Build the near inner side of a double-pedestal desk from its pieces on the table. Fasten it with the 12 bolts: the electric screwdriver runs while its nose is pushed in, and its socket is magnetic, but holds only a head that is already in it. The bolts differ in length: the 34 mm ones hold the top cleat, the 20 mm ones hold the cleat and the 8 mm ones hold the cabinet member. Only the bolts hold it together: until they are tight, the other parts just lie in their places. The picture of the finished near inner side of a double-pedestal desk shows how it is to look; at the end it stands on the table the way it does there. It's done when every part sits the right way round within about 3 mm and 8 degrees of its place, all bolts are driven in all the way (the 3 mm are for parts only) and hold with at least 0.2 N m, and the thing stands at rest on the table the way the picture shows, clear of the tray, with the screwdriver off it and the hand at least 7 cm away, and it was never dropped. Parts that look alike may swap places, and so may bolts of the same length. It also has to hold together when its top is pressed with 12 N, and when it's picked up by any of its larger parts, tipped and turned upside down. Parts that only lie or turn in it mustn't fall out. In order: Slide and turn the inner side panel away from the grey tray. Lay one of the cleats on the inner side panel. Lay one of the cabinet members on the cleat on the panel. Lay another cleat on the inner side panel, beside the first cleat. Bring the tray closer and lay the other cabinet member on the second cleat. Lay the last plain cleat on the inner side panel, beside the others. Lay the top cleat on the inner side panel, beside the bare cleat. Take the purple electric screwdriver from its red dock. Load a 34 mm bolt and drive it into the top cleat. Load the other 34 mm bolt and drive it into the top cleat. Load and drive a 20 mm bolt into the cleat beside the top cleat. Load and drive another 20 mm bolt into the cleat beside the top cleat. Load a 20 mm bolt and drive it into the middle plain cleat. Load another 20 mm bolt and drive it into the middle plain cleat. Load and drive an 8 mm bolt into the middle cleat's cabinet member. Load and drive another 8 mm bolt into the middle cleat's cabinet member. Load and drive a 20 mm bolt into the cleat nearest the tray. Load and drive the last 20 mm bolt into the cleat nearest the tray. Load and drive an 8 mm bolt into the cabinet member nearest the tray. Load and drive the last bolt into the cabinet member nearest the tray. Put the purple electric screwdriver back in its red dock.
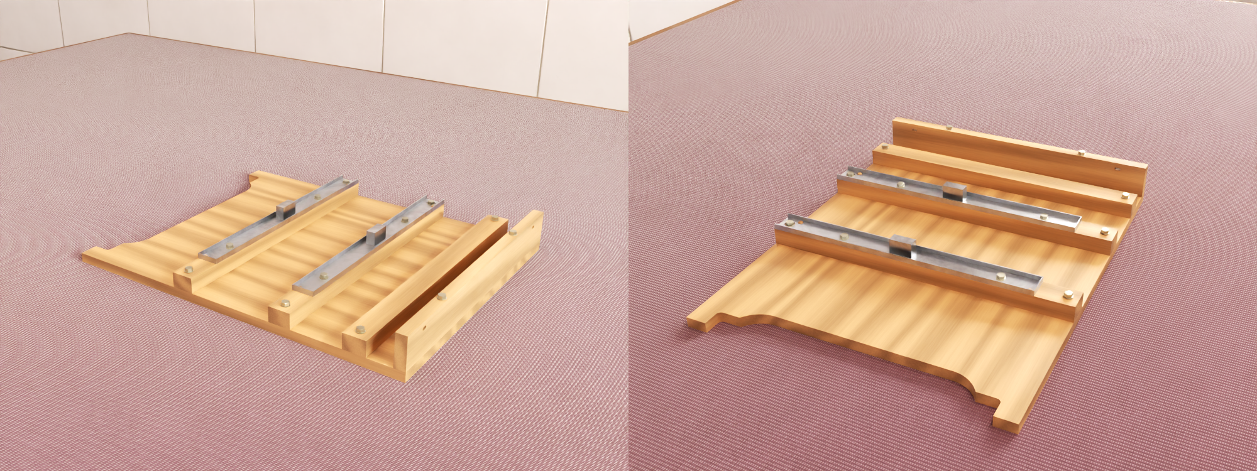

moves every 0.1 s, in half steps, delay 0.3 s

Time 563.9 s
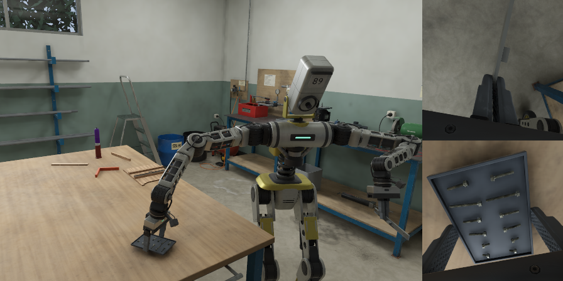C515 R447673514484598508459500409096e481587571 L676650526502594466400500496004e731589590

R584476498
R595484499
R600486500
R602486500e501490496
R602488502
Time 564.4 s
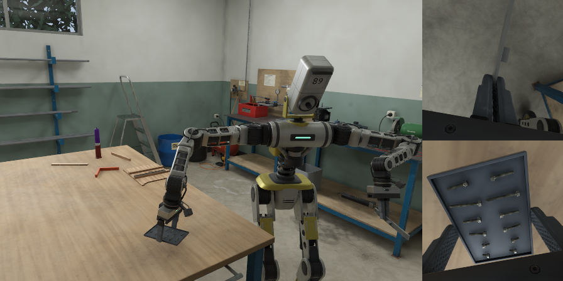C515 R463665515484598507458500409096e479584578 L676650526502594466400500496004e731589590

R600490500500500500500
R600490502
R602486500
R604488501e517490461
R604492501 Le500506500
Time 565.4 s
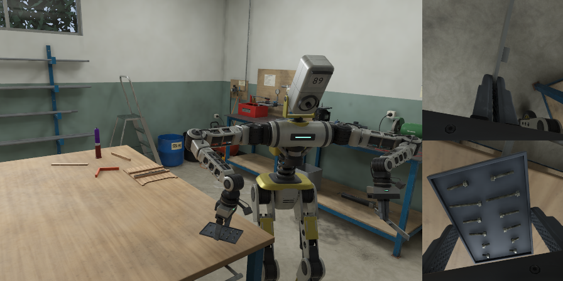C515 R514662515483598508458500409096e484582566 L676650526502594466400500496004e731589590

R593490505 Le500508500
R578486499e544486450
R558494505 Le500506502
R541492501
R524498503
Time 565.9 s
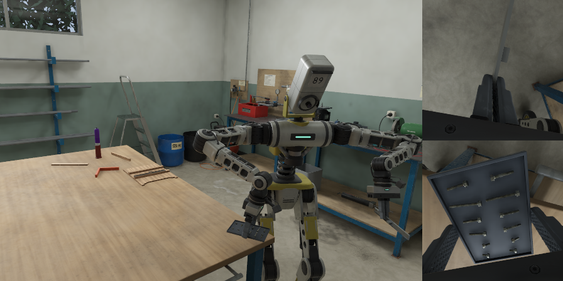C515 R543660516484598507458500409096e497580548 L677650526502594466400500496004e731589590

R513492499
hold
hold
hold
hold
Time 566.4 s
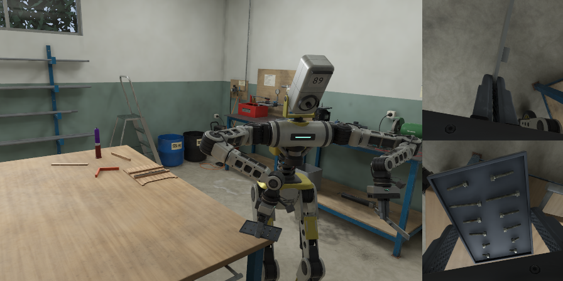C515 R550660516484598507458500409096e500580545 L677650526502594466400500496004e731589590

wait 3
B498500501
R502494500 L502500502 B494500503
R504494499 L505498505 B489500506
R509494498500498500500 L506498508500498500500 B484500509
R511494498 L506500508 B479500511
R511494498500498500500 L508500508500496500500 B474500513
R509492498500498502500 L508498508 B470499516
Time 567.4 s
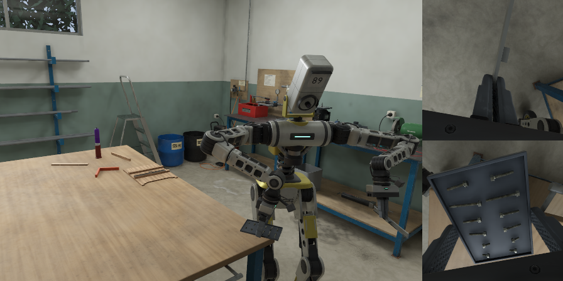C515 R552660519484598507460500408096e502580547 L678650532502594466400500494004e731589597

R509492498500496502500 L508498508498498500500 B465499519
R509494496 L506500508498498500500 B461499521
R509494498500498500500 L506500508 B457499522
R511494498e509494496 L506498508500498500500 B454499524
R508494500500498500500 L506498508e502498509 B450499527
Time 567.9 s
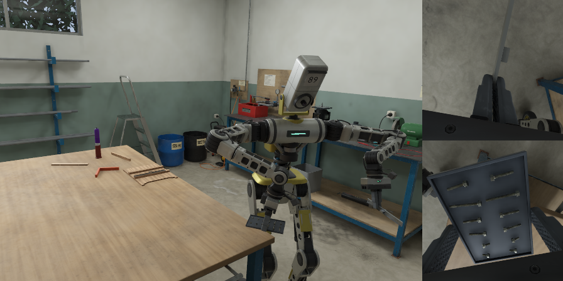C515 R559660532482598506468500405096e506580556 L683650555506594466401501485004e731589624

R511492498 L508498508500498500500 B446499529
R510490500500498500500 L506496508 B442499531
R506496501500498500500 L505502507500498500500 B439498532
R504494499 L505500505500498500500 B437498534
R504494499500498500500 L503500505500498500500 B434498535
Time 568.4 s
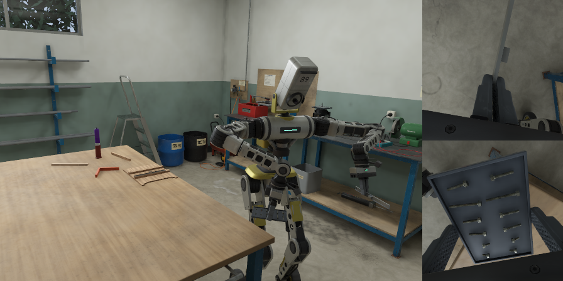C515 R566660554482598504480500402096e512579572 L687650593509594467404500474004e726588667

R506494499 L505500507 B432498536
R506494499 L503498507 B430497537
R506494499498498500500 L501498504500498500500 B428497539
R506494501 L501498504 B426497540
R505492503 L503498505 B425497540
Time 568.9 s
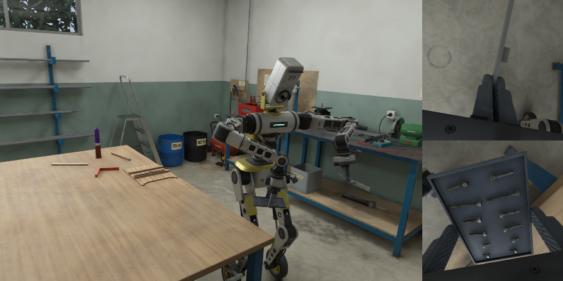C515 R570660582482598502493500400096e514579590 L685650635513594469408500461004e716588709

L503500505 B424497540
L502500502 B424498540
R502494500 B424498541
B424497541
B424497540
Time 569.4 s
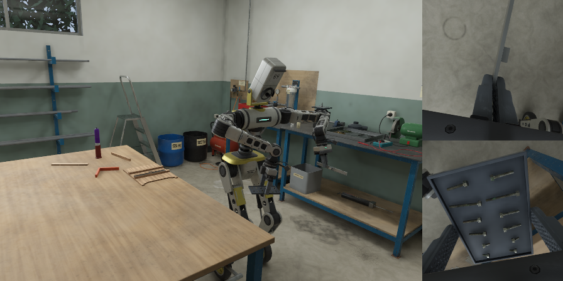C515 R570660620482598498510500401096e512579621 L674650693519594472416500446004e688588775

R498494500 B424497540
R498494500 B426497540
R498494500 B427497539
L498498498 B429498538
R496494499 L499498496 B430498537
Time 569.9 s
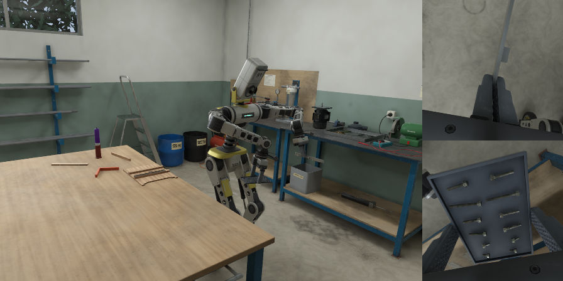C515 R563660655483598495525500403096e506579648 L654650743523594475425500434004e657588826

B433498536
R496494499500502500500 L499500496 B435498534
R495494497 L497500493500502500500 B438498533
R495494497 L499500494 B441498532
R495494497 L499500496 B444498530
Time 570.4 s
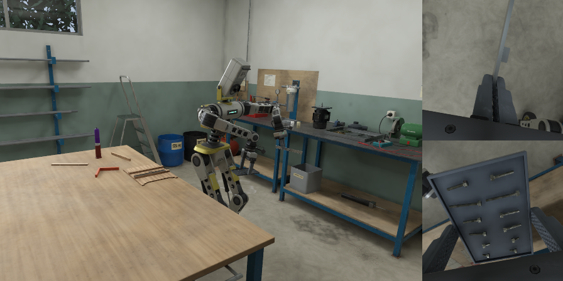C515 R551660685484598493537500407096e496579670 L631650784526594478435500424004e622588867

R494496499500502500500 L499500494500502500500 B448499528
R494496499 L500500492 B451499526
R495494497500502502500 L500500492 B455499524
R493494496500502502500 L500500492500502500500 B459499521
R493494496500502500500 L500498492 B464500519
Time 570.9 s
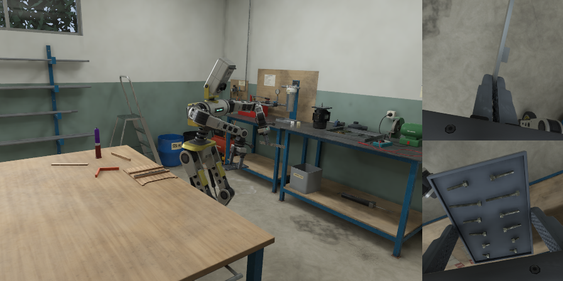C515 R539660705484598492545500411096e486579684 L610650811527594480441500419004e597588890

R493496496500502500500 L500500492500502500500 B468500517
R495494497500502500500 L500500492 B472500515
R493494494500502500500 L500500492500502500500 B476499513
R493494494500502500500 L500498490 B481500510
R493494494500502500500 L500500490500504500500 B486500507
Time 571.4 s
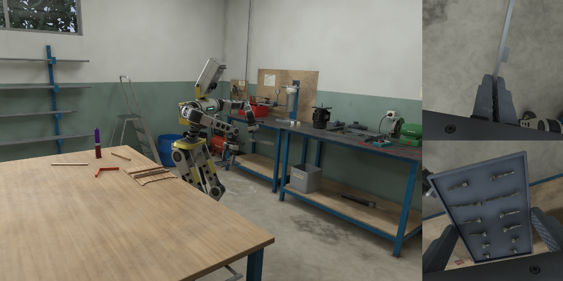C515 R528660720484598491551500414096e475579696 L592650829529594482446500416004e571589910

R493494496500502500500 L500500490 B492500505
R491494496500502500500 L500500490 B496500502
R493496496500504500500 L502500490500502500500
R495496497 L502500492
R496494499
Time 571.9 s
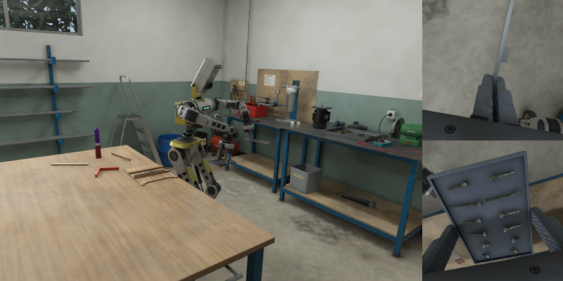C515 R522660723485598491551500414096e470579699 L586650833529594483447500415004e565589914

hold
L500498500
hold
hold
hold
hold
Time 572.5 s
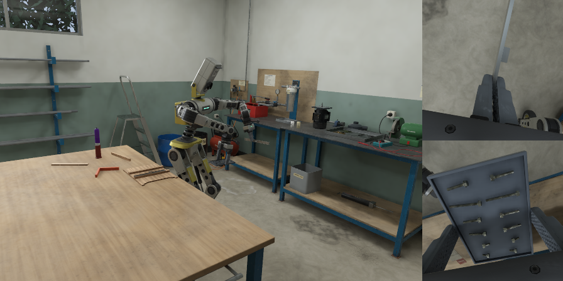C515 R521660723485598491550500413096e469579699 L586650831528594482446500416004e566589913

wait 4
B500500499
R496494499 L500500498 B502500494
R489494495500502500500 L500500490500502500500 B505500486
R482494490500506500500 L501500478500506500500 B508500477
R476496488500508500500 L500498471500508500500 B510500469
R474494490500508500500 L498498471500508500500 B512499462
R473494492500508502500 L496498470500506500500 B515499454
R474494490500506502500 L496500470500506500500 B517499447
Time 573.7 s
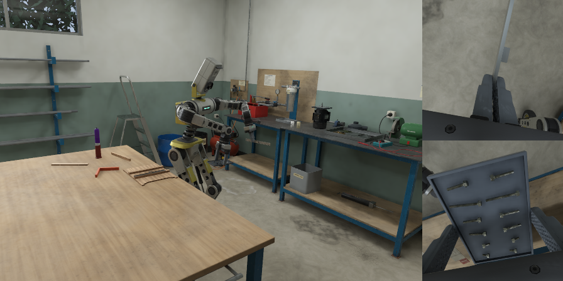C515 R515660718484598492543500410096e459579697 L588650821527594480439500420004e575590901

R475496492500506500500 L498500473500508500500 B519499441
R476494497500506500500 L495500476498508500500 B521499436
R478494499500506500500 L494498480 B523499430
R480496500500506500500 L494500482500504500500 B524499425
R482496500 L491500484500506498500 B525498422
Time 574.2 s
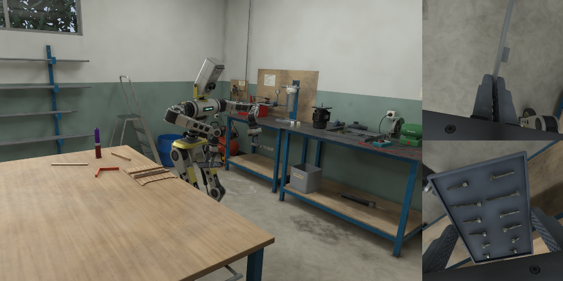C515 R494660705483598496519500402096e433580697 L590650786521594474421500438004e598591866

R485494501500504500500 L491498486 B526498419
R487494501 L494498488500502500500 B526498417
R491494502500502502500 L496500491500502500500 B527498416
R495494503 L495500497 B527498416
R498494500 B527498417
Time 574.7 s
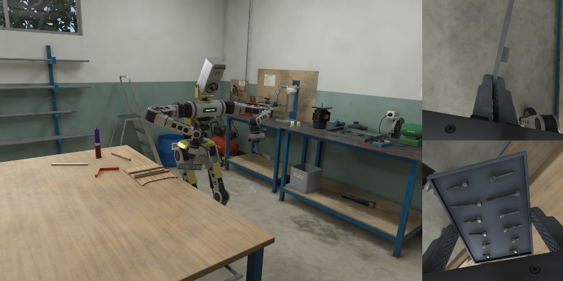C515 R464660695483598502486500401096e404580707 L582650741512594469406501467004e614592814

R500494500 B526498418
R502494500 L502498502 B526498420
R505494497 L505498505 B525498423
R509494496500498500500 L509498506500498502500 B524498427
R512494494500496500500 L510500508500496502500 B522498432
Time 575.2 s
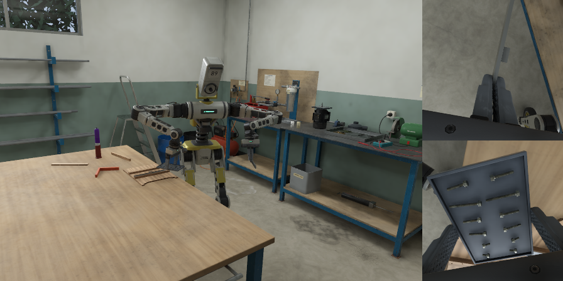C515 R435660694484598508456500410096e382580723 L561650700501594467400501498004e614592760

R514494493500496500500 L512500509 B520499437
R515494489500496500500 L517498508498496500500 B518499443
R517494487500496500500 L521498509498494500500 B516499450
R518494486500494500500 L522500511500494500500 B514500457
R518494484500494500500 L524500512500494500500 B511500464
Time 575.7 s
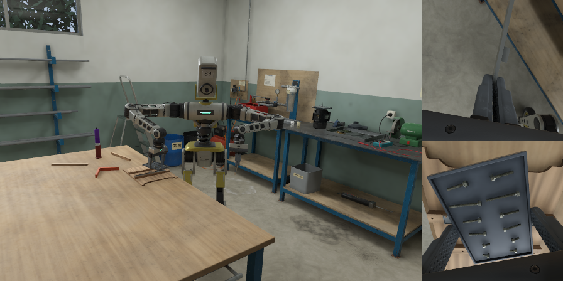C515 R414660698486598511436500423096e370580738 L538650675493594468402500522004e605592722

R520492482500492500500 L526498510500494500500 B509500472
R519492480500492500500 L526498510500492500500 B506500481
R519494478500492500500 L528500510500492500500 B504500489
R521494478500494502500 L530500511500492500500
R520492482500494502500 L526498510500494500500
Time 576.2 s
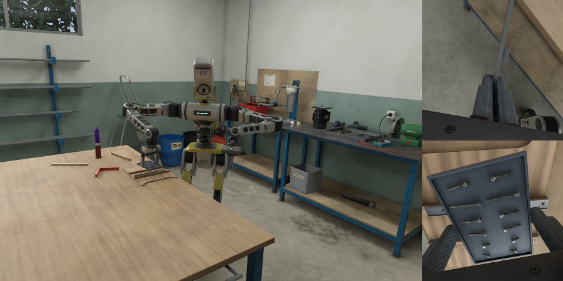C515 R406660698487598513430500428096e367580741 L528650665491594468404501530004e601591708

R515494487500494500500 L519500508500496500500
R508494492e507494489 L511500505
L503500503500498500500
R502494498 L504498501
hold
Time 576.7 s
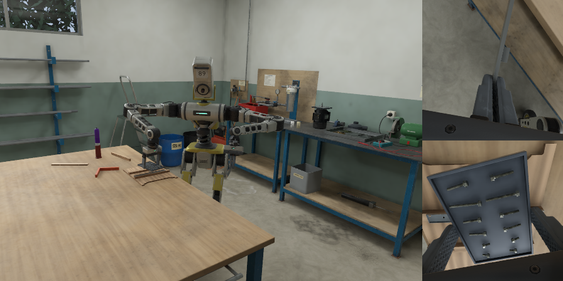C515 R410660694487598512434500425096e370580736 L533650666492594468403500525004e604590711

hold
hold
L500500500
hold
hold
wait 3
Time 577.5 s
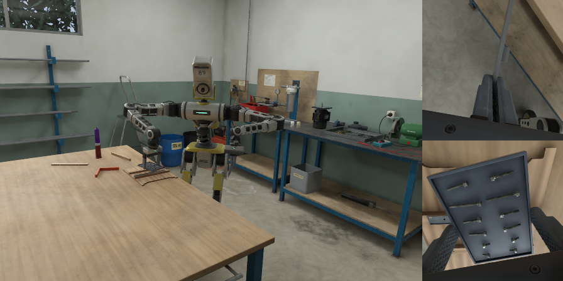C515 R410660694487598512434500425096e370580736 L534650666492594468403501525004e604589712

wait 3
R502494498
R507490497
R512486492
R520480482
R529478472
R539480464500502500500
R548486458
R554490451
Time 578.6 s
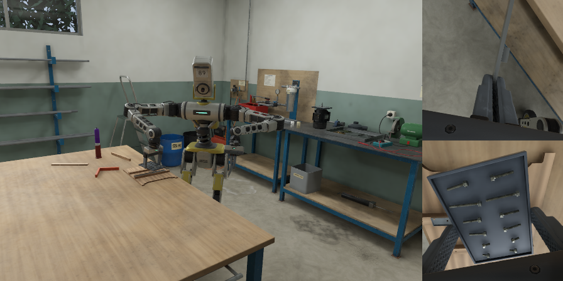C515 R413658691487598512434500425096e373579732 L534650666492594468403501525004e604589712

R557496449500502500500
R557500447
R557504449
R557510449498502500500
R556516451
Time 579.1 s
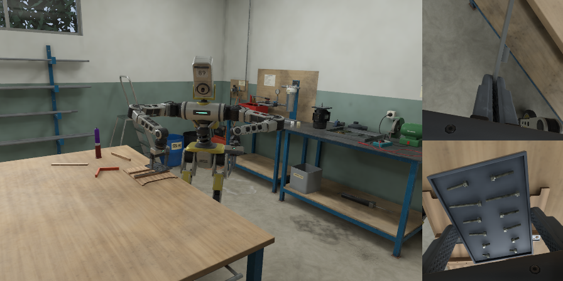C515 R425656680487598513432501426096e382580721 L534650666492594468403501525004e604589712

R553522455
R549526456500502500500
R541532462
R532534468
R522532476
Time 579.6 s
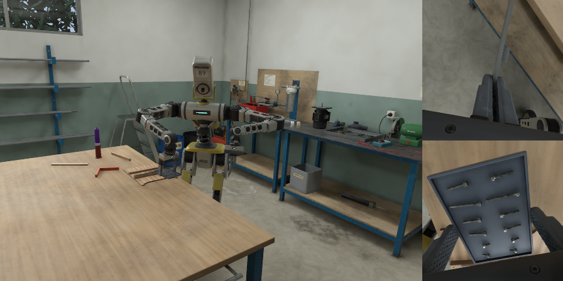C515 R441662665488598513431501427096e402586707 L534650666492594468403501525004e604589712

R514528485
R506526493
R500522498
R500518500
R502514500
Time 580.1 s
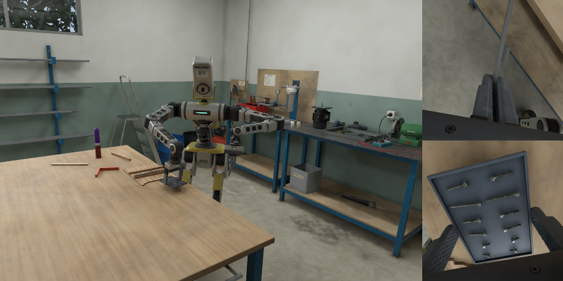C515 R448672659488598513431501428096e412593704 L534650666492594468403501525004e604589712

R502508500
R502502500
R500496500
hold
R500494500
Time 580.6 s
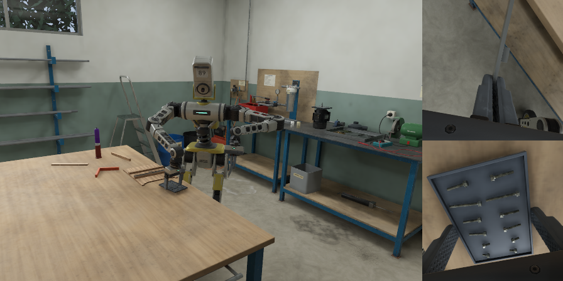C515 R448678659488598513431501428096e413596704 L534650666492594468403500525004e604589712

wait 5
R502496500
R502498500
R500500500
R498500500
R500500500
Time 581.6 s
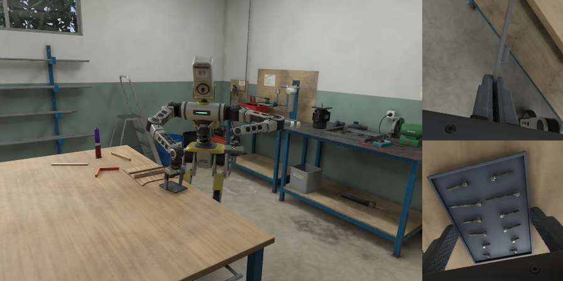C515 R448678659488598513431501428096e413596704 L534650666492594468403501525004e604589712

R502502500500502500500
R502502500
R502502500500500500500
hold
R502504500
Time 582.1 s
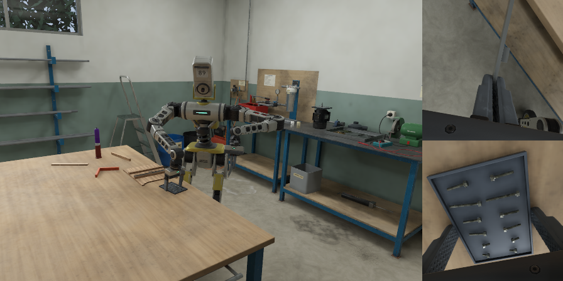C515 R448679658488598513430500428096e414597704 L534650667492594468403501525004e604589712

R500494500
hold
hold
hold
hold
hold
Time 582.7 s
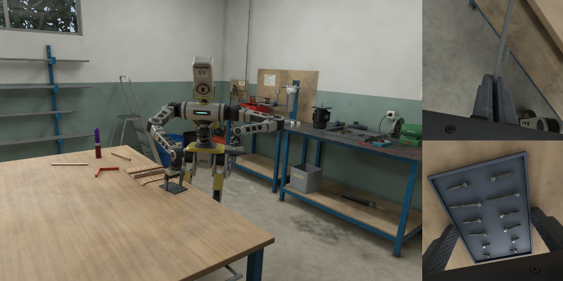C515 R448679658488598513430500428096e414597704 L534650666492594468403500525004e604590712

hold
hold
hold
R500500500500500500514
hold
hold
hold
R500502502
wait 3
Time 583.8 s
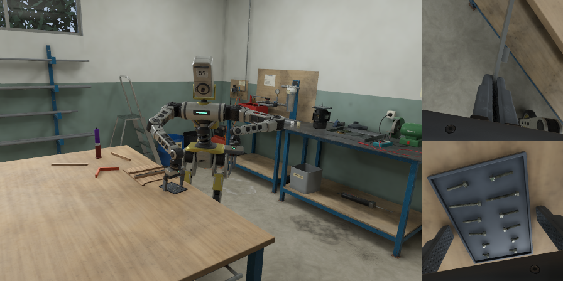C515 R448679659488598513430500428110e414597704 L534650667492594468403500525004e604589712

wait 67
R500496500
R500490500
R500478500
R500466500
R493456505
R484450515498500498500
R471448528497500497500
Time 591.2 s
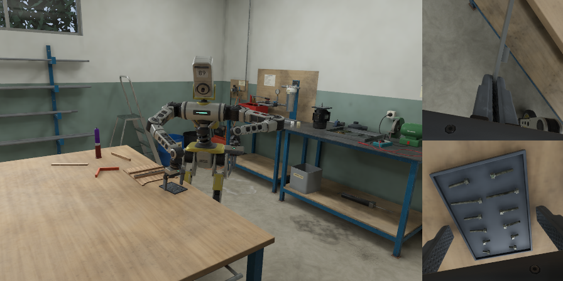C515 R448676659488598513430500428110e412595704 L534650667492594468403500525004e604589712

R458452540497500497500
R445458551495500495500
R435464559495500493500
R430468564495500493500
R426470563495500495500
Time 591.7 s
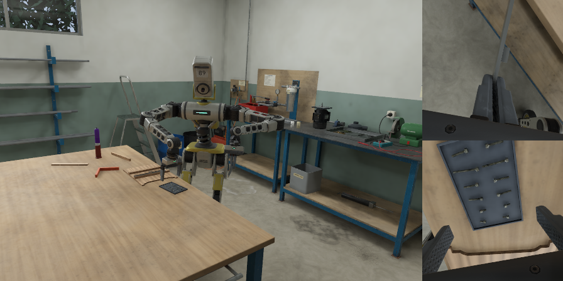C515 R441663665490599510430500428110e396585711 L534650667492594468403500525004e604589712

R426472563493500494500
R428472564494500492500
R438474558495500493500
R449478546497500495500
R462484534498500498500
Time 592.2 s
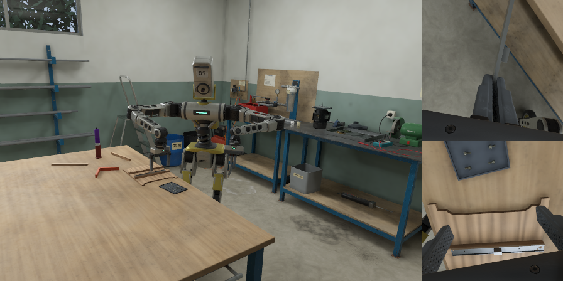C515 R422655682496600503430499428110e373580732 L534650667492594468403500525004e604589712

R474488523
R487494513500500500500
R495498505
hold
hold
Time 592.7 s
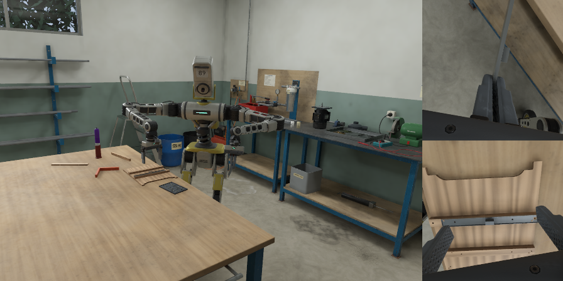C515 R411650692499600500430500428110e365580746 L534650667492594468403500525004e604589712

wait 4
B500500499
R497500503500502500500 L496500499 B500500492
R490500510500504500500e495494513 L485500495500504500500 B500500481
R479500520500506500500 L472500490500508500500 B500500469
R473500527500510500500 L464498488500510500500 B500500459
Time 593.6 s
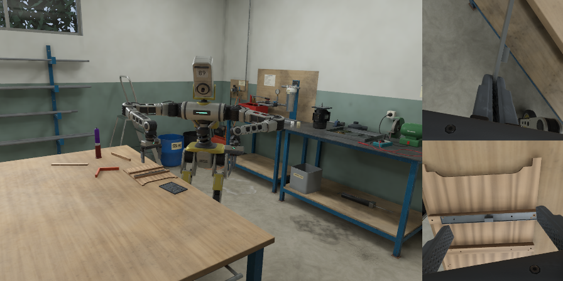C515 R411650693499600500430500428110e365580747 L533650666492594468403500525004e603590710

R473500531500510500500 L461498489498510500500 B500500449
R477500532500510500500 L461498491498508500500 B500500440
R479500530500508500500 L462498494500508500500 B500500432
R484500527500508500500 L468500497500508500500 B500500426
R489500522500506500500 L473500500500508500500 B500500423
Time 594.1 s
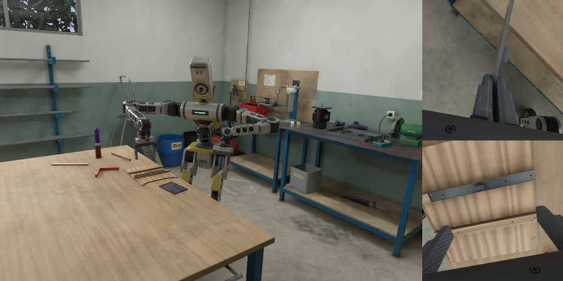C515 R394650712499600500416499445110e360580778 L509650660486594470411501545004e584591687

R494500517500504500500 L481500502 B500500421
R495500511 L489498502500502502500 B500500421
R499500506500502500500 B500500423
R500500500 L502500500 B500500427
R502500492500498500500 L507500497500498500500 B500500432
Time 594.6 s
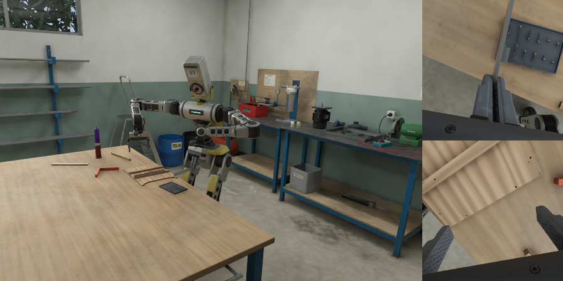C515 R378650748499600500403500476110e367581821 L468650661477595477431501572004e549592662

R502500484500496500500 L513500495 B500500438
R500500480500494500500 L520500492500496500500 B500500447
R502500474500494500500 L525500489500492500500 B500500457
R501500467500492500500 L530500486500490500500 B500500468
R501500461500490500500 L535500483500492500500 B500500479
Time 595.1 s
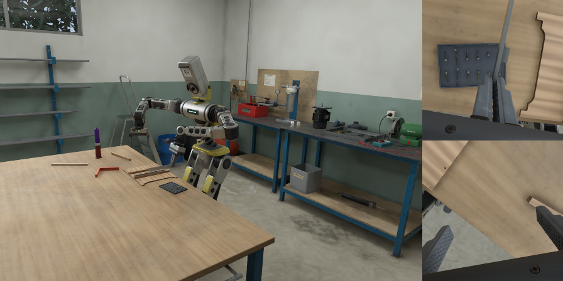C515 R375650775500600500400500500110e381580848 L441650669472594483451500587004e522592652

R501500459500490500500 L539500482500490500500 B500500490
R501500459500490500500 L539500482500490500500
R500500465500492500500 L532500485500492500500
R501500478500494500500 L521500490500494500500
R500500490 L509500496
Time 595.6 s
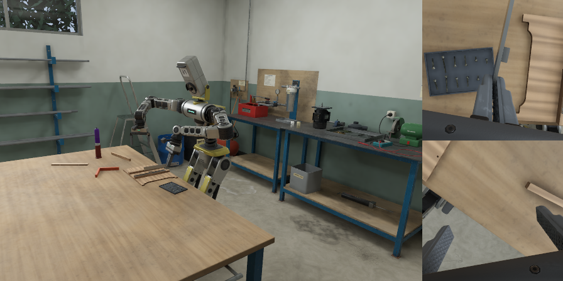C515 R375650776500600500400500501110e381580846 L441650670472594483451500587004e523591651

hold
hold
hold
R500500500
hold
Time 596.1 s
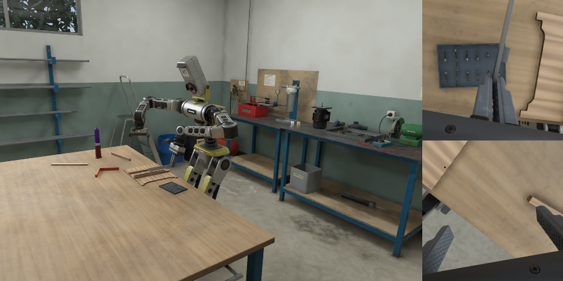C515 R375650772500600500400500497110e379580842 L445650668472594482448501585004e527590651

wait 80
R500500500500500500496
R501498496498504500500 L497500503502500500500
R504494491494510499489 L494498509504502501500
R508488481491518496500 L486496517507504504500
R514482472485528495484 L478496524509506504500
R517474459479540491500 L470496534515508505500
R520466449476548488481 L463492545519508506500
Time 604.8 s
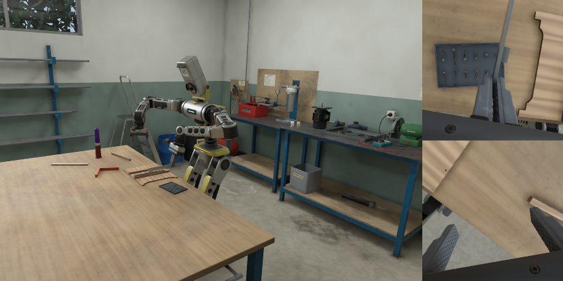C515 R375649771500600497400500502095e379580843 L444650669472595485448498586004e526590651

R526462440473554484500 L460490550523510509500
R529460437470558479485 L458488550523512509500
R527458436471558475500 L458488550523512509500
R527456436471556473491e498494498 L458488552524510510500
R527456434472556469500 L458488550524510510500
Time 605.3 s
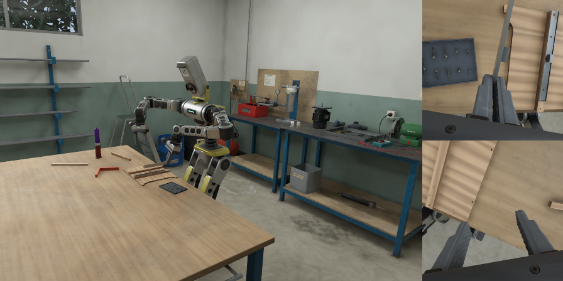C515 R380642760505598478408512536060e380580843 L436648678466594500455484588004e521592650

R529456437473554467500 L457488548523512509500
R528458439473550463500 L456488550523512509500
R526458440475546464500 L456484552524510510500
R523468444479540467500 L458484550524510510500
R520484449481532473503e494502480 L458486548524510512500
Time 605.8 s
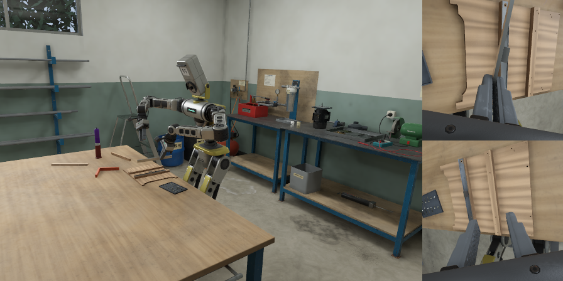C515 R388629741510585448449550570036e379579842 L423645693460588526467460585004e511595651

R514498456488522481500 L457486548522510511500e466518505
R509510461492512488495 L459486546523510509500
R505518468495506493500 L462484541519510508500
R503524476 L469492536517508508500
R502516482 L477492528513506507500
